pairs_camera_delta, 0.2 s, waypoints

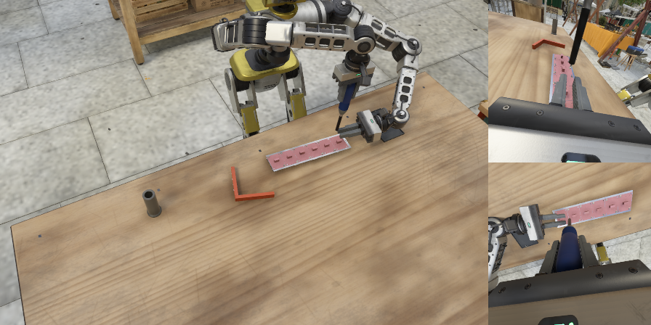R 323 -211 1226, -1 60 80, -94 28 -21, 32. L 348 -105 1379, -97 25 -1, -21 -78 59, 12. Base. Camera 1876, 0 -60 -80

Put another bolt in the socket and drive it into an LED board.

R: position x=+0 y=-1 z=+11 grip=-32 | L: position x=+4 y=+2 z=+12 rotation rx=+2.5 ry=+7.9 rz=-7.8 grip=+3 | base forward=+0 left=+0 turn_left=+0.0
